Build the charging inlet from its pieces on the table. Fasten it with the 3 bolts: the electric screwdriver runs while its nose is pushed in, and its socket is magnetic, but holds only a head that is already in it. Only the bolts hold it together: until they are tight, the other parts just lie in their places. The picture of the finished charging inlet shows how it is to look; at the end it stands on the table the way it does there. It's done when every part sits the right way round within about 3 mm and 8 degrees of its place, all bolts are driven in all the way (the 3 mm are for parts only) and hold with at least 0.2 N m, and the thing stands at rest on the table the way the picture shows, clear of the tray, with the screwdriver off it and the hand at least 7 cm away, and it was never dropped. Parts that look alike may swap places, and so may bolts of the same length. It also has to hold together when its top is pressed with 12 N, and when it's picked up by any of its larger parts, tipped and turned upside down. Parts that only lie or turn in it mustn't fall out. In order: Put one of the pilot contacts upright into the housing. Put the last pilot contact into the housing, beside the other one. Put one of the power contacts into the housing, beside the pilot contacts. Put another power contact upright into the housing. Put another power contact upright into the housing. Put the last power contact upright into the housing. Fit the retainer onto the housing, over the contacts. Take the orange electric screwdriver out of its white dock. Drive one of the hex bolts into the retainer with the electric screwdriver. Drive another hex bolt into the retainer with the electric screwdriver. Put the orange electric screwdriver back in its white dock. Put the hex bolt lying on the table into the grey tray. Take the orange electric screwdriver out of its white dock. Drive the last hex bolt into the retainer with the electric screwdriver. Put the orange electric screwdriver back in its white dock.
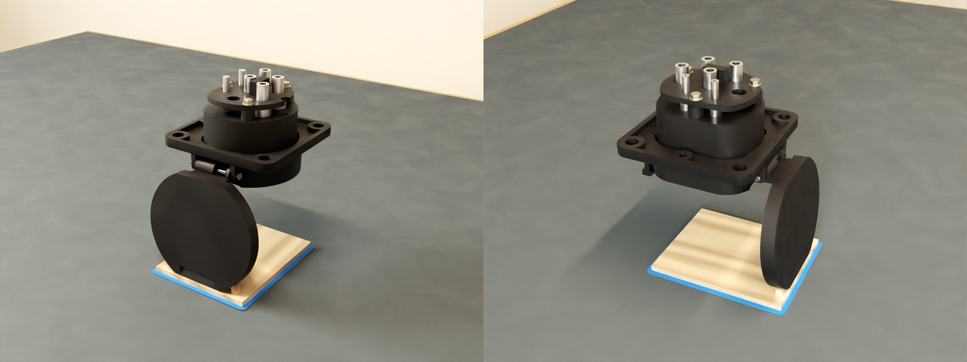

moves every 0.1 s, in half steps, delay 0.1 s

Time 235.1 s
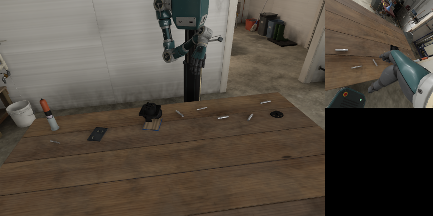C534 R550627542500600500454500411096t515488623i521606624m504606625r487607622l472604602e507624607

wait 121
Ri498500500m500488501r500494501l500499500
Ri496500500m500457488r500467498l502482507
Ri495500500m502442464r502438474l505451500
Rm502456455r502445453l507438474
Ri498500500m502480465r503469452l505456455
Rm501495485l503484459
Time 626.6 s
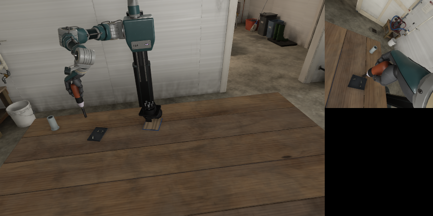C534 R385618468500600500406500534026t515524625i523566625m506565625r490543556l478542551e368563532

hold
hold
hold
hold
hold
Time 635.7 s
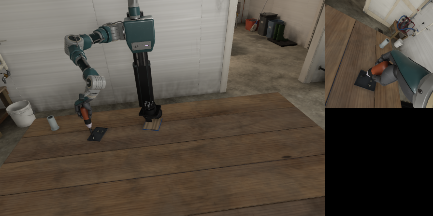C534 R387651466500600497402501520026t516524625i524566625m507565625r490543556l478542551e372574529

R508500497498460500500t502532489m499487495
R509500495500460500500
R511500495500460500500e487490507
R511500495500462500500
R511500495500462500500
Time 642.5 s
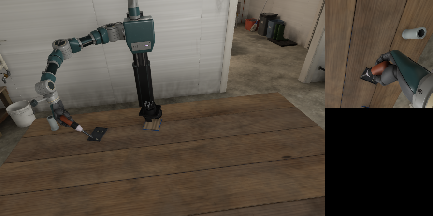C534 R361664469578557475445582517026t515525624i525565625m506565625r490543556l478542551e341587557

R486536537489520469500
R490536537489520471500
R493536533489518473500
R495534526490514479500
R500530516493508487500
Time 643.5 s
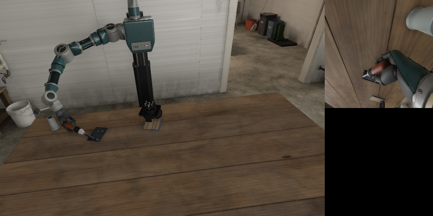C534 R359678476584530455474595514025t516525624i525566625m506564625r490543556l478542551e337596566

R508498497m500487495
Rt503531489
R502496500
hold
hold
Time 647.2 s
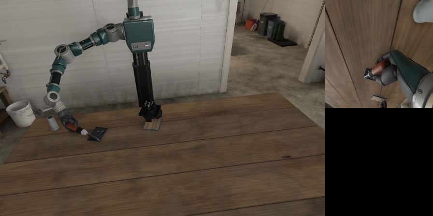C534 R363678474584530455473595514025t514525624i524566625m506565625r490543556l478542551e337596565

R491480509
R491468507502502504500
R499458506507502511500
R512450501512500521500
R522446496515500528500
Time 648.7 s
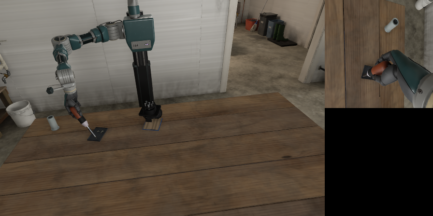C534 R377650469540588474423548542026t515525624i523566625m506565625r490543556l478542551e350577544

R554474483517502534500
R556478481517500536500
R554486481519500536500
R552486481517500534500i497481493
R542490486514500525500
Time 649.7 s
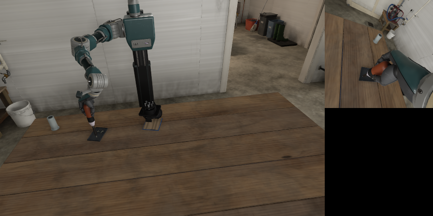C534 R394645462498600495412501548026t515524625i522566625m506564626r490543556l478542551e382576525

hold
hold
hold
hold
hold
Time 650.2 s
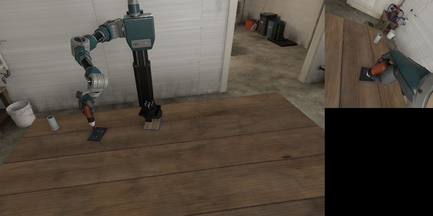C534 R394645462498600495412501548026t515524625i522566625m506564626r490543556l478542551e383576525

hold
Rt501531489m500487494
hold
hold
hold
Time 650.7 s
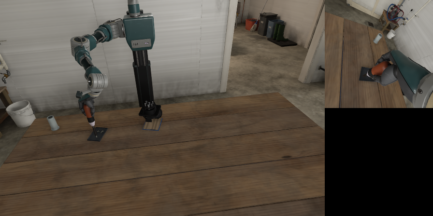C534 R394645462498600495412501548026t514524624i522566625m506565625r490543556l478542551e383576525

Rt503531489
hold
hold
hold
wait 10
Rt504531489
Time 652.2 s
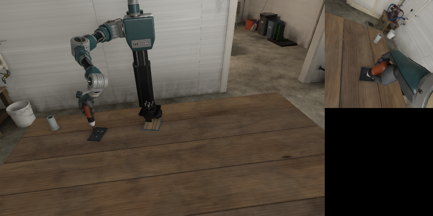C534 R394645462498600495412501548026t514524624i522566625m506565625r490543556l478542551e383576525

hold
hold
Rt503531489
hold
hold
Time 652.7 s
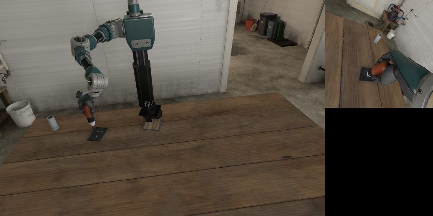C534 R394645462498600495412501548026t515524625i522566625m506565625r490543556l478542551e383576525

hold
hold
Rt502531489
hold
hold
hold
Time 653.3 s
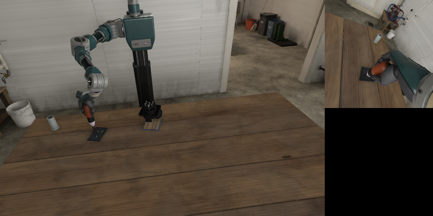C534 R394645462498600495412501548026t515524624i522566625m506565625r490543556l478542551e383576525

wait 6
Ri499482493
hold
hold
hold
Rt504531489
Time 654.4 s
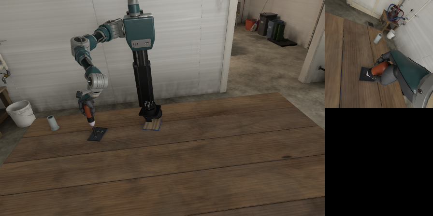C534 R394645462498600495412501548025t513524624i525565625m506565625r490543556l478542551e383576525

Rt505531489
Rm500486494
hold
Rt506531489
Ri496482493m499486494
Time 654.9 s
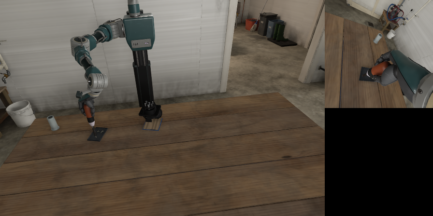C534 R394645462498600495412501548026t514524624i525565625m507565625r490543556l478542551e383576525

hold
hold
R504494502
R506488503500498500500
R512480503500496500500
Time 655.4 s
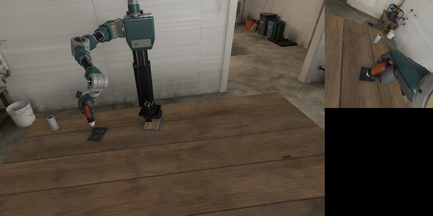C534 R395644462498600495412501547026t516524625i524565625m507564625r490543556l478542551e383576524

R520474506500492500500
R529468511500484500500
R539464516500476500500
R547462517500472500500
R551464517500468500500
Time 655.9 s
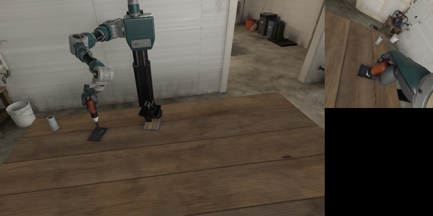C534 R402637465499600495405501532026t516524625i524565625m507564625r490543556l478542551e381571525

R553466515500466500500
R549466515500464500500i497482494e502474500
R549466515500464500500
R549468515500466500500
R551470515500466500500
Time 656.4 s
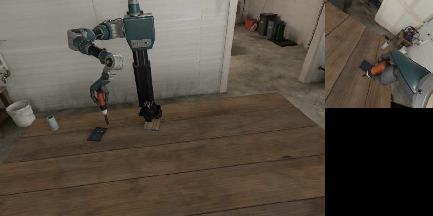C534 R415629468501600495400501501026t516524625i524566625m507564625r490543556l478542551e381565525

R553468515500464500500t502531489
R555470515500464500500
R555470517500466500500e512478499
R553470515500466500500
R553472517500466500500
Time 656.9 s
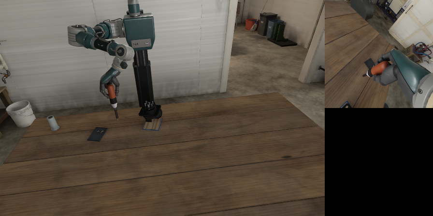C534 R429622472502600496405500469026t516524625i523566625m507564625r490543556l478542551e384560525

R553472515500464498500
R555472513500464498500
R553472511500466500500
R553472513500464500500e516480500
R551472515500464500500
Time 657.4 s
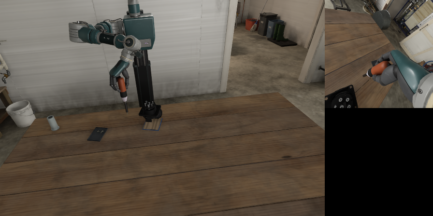C534 R443615475503600497420501440026t516524625i523566625m507564625r490543556l478542551e387555525

R547470515500464500500
R547470515500464500500
R547470513500462500500
R547472513500464500500
R549476513500466500500e510486501
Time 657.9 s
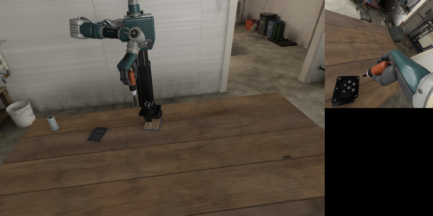C534 R455608478504600499445501417026t516524625i523566625m507564625r490543556l478542551e388552526

R549480515500470500500
R545486512500478500500
R537492510500486498500
R525498507t502531489
R514500505498498500500
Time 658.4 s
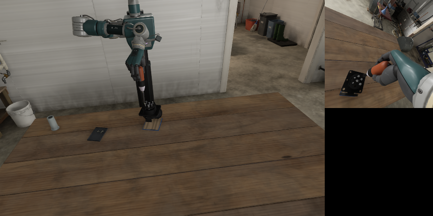C534 R465606480505600500461502408026t516524625i523566625m507564625r490543556l478542551e393550525

hold
R504498504500500500500
hold
hold
hold
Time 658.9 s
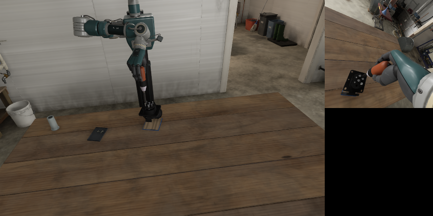C534 R466606480504600500461501408026t516524625i523566625m507564625r490543556l478542551e393550525

hold
hold
Rt501531489
hold
Rt502531489
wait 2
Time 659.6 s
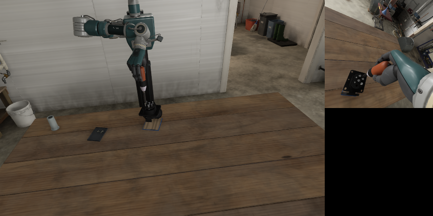C534 R466606480504600500461501408026t514524624i523565625m507565625r490543556l478542551e393550525

hold
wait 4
Rt504531489
hold
R500500502
R498502500
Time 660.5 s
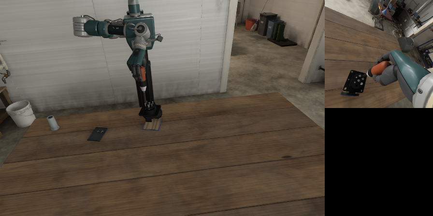C534 R466606480505600499461501408026t515524625i523565625m507564625r490543556l478542551e393550525

R496506498
R496510498
R498510500
R502506502
R502502502
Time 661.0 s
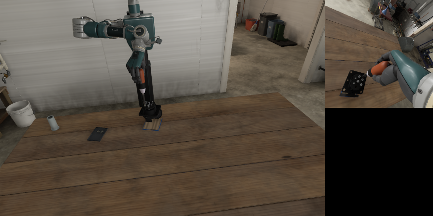C534 R465609479505600500461501408026t515524625i523565625m507564625r490543556l478542551e392552525

hold
hold
hold
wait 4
Rt502531489
hold
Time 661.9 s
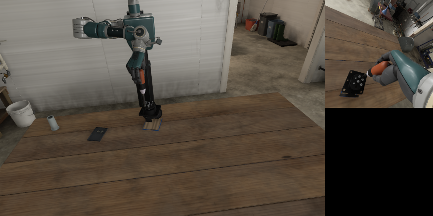C534 R465609479504600500461501408026t515524625i523565625m507564625r490543556l478542551e392552524

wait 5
Rt503531489
hold
hold
R504500504
R504502504
R504502502
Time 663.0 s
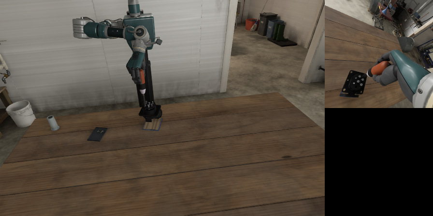C534 R465610479504600500461501408026t515524625i523565625m507565625r490543556l478542551e392552524

R502502502
R502502502
hold
R502500502
R502502504
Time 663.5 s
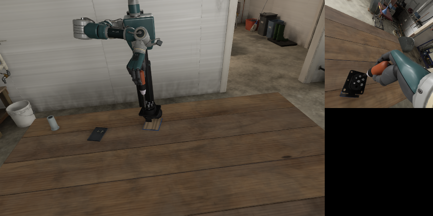C534 R465611479504600499461501408026t515524625i523565625m507565625r490543556l478542551e393553524

R502504504
R502502502
R502502502
R502502502
R502502504i498483494
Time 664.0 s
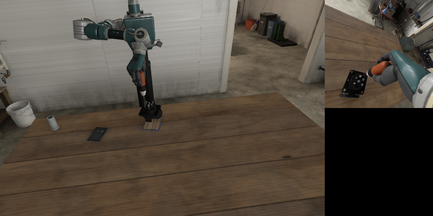C534 R465612479504600499461501408026t515524625i523565625m507565625r490543556l478542551e393554524

R502500504
R502500502
R502502502m499486494
R502504504e502498500
R502496502
R502496502
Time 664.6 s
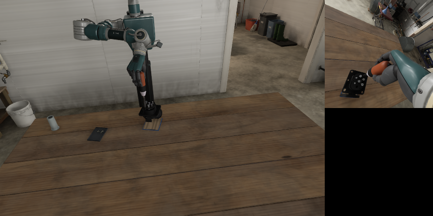C534 R465613479505600499461501408026t515524625i524565625m507564625r490543556l478542551e393553524

hold
hold
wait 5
Rt504531489
hold
hold
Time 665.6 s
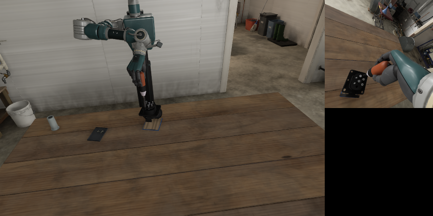C534 R465613479504600500461501408026t515524625i524565625m507564625r490543556l478542551e393553524

hold
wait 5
Rt502531489
R502500502
R502502502
R502504502
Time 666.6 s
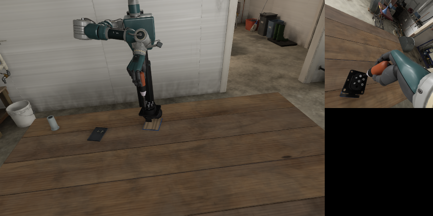C534 R465613479505600499461501408026t515524625i524565625m507564625r490543556l478542551e393553524

R502506502
Rt503531489
R502506504
R502506504
R502508504
R502506504500502502500
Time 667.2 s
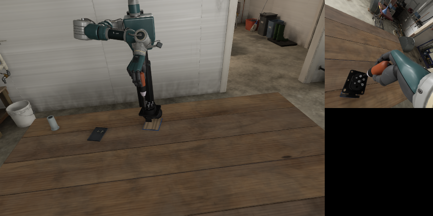C534 R465613479505600499461501408026t515524625i524565625m507564625r490543556l478542551e393554524

R502506504i497482494
hold
hold
hold
hold
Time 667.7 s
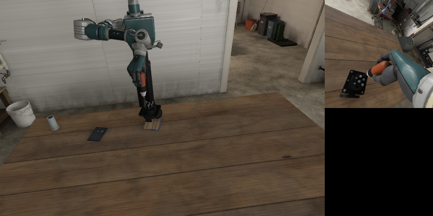C534 R465614479504600499460501408026t515524625i524565625m507564625r490543556l478542551e393554524

hold
R502506504
hold
hold
hold
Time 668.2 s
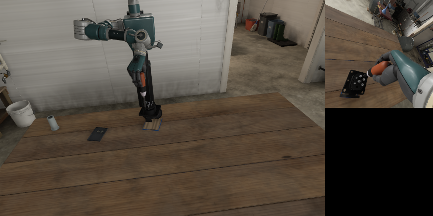C534 R465614479504600499460501408026t515524625i524565625m507564625r490543556l478542551e393554524

R502508504
R500506504500502500500
hold
R502506502
hold
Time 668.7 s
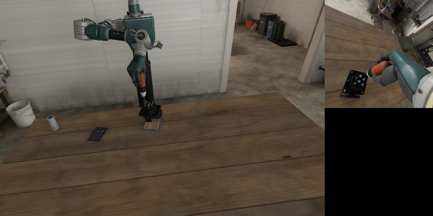C534 R465614479504600499459501409026t515524625i524565625m507564625r490543556l478542551e393554524

Rt504531489
hold
hold
hold
Ri497482493m499487495
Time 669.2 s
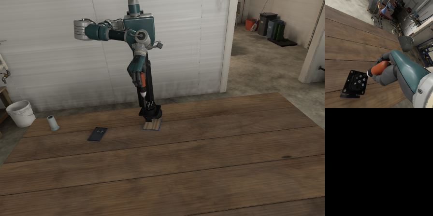C534 R465614479504600499459501409026t516524625i524565625m507564625r490543556l478542551e393554524

hold
hold
R500506504502502500500
hold
hold
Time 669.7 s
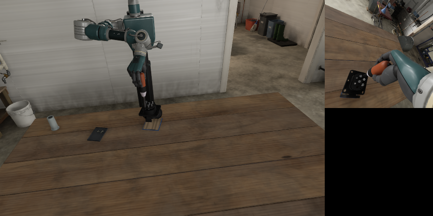C534 R465614479504600499458501409026t516524625i525565625m506564625r490543556l478542551e393554524

hold
hold
R502506502
hold
Rt503531489
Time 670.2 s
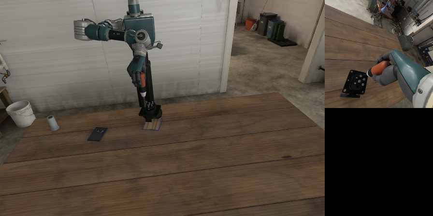C534 R465614479504600499458501409026t516524625i525565625m506564625r490543556l478542551e393554524

R502506504
R502506504500502502500
R502506502
hold
R502506502500500500500
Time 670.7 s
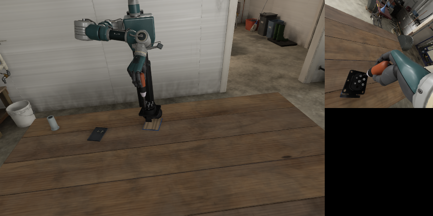C534 R465614479504600499457501410025t515524624i525565625m506564625r490543556l478542551e394554524

hold
hold
hold
R502506502
R502506502500502500500
